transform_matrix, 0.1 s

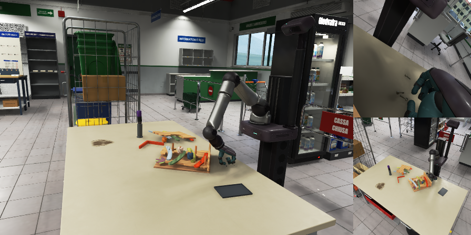R 421 182 13, -4 0 -100, -99 16 4, 4, tips 17 33 106, 18 61 108, 6 43 74, -10 40 66, -21 39 59. Base. Camera 1198 1263 573, -38 -90 -22, -92 38 3
matrix: -0.157 -0.987 -0.043 0.421 -0.988 0.157 0.004 0.182 0.003 0.043 -0.999 0.013; gripper: 0.004; thumb: 0.017 0.033 0.106; index: 0.018 0.061 0.108; middle: 0.006 0.043 0.074; ring: -0.010 0.040 0.066; little: -0.021 0.039 0.059
base: 0.000 0.000 0.000

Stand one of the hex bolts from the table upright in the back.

matrix: -0.157 -0.987 -0.042 0.420 -0.988 0.157 0.003 0.182 0.003 0.042 -0.999 0.010; thumb: 0.017 0.033 0.107; ring: -0.010 0.040 0.065; little: -0.021 0.040 0.059
